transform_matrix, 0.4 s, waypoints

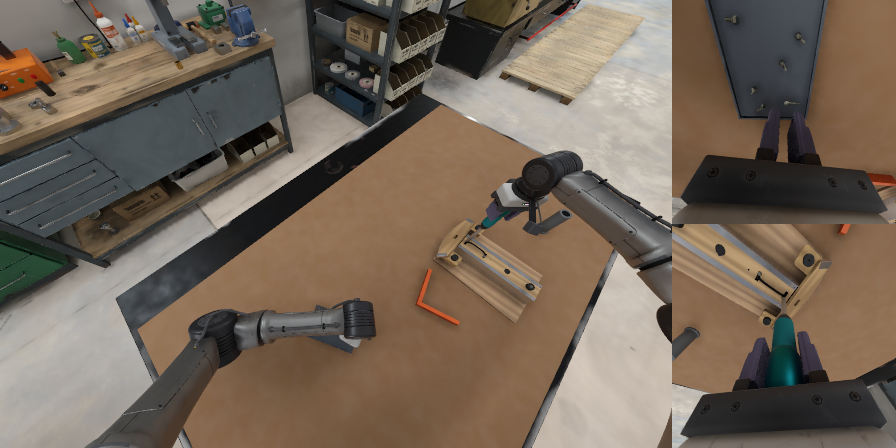R 572 -461 232, 2 0 -100, 0 100 0, 34. L 294 -53 42, 0 0 -100, 88 -48 0, 14. Base. Head 0 60. Camera 227 0 766, 50 0 -87, 0 -100 0
right matrix: -1.000 -0.001 0.023 0.572 -0.001 1.000 0.000 -0.461 -0.023 0.000 -1.000 0.232; gripper: 0.034
left matrix: 0.476 0.880 -0.002 0.294 0.880 -0.476 -0.003 -0.053 -0.004 -0.001 -1.000 0.042; gripper: 0.014
base: 0.000 0.000 0.000
head: 0.001 1.046

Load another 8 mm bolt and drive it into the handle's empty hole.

right matrix: -1.000 -0.001 0.027 0.572 -0.001 1.000 0.000 -0.461 -0.027 0.000 -1.000 0.228; gripper: 0.000
left matrix: 0.475 0.880 0.000 0.293 0.880 -0.475 0.000 -0.052 0.000 0.000 -1.000 0.041
